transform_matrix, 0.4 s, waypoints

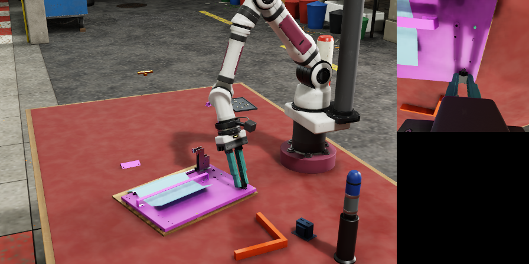R 277 109 798, -11 34 -94, -95 -32 -1, 15. Camera 795 1218 1456, -31 -87 -38, -94 34 -2
matrix: 0.304 -0.947 -0.108 0.277 -0.885 -0.322 0.336 0.109 -0.352 -0.007 -0.936 0.798; gripper: 0.015

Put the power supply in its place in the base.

matrix: 0.304 -0.947 -0.107 0.278 -0.885 -0.322 0.336 0.109 -0.353 -0.007 -0.936 0.795; gripper: 0.000
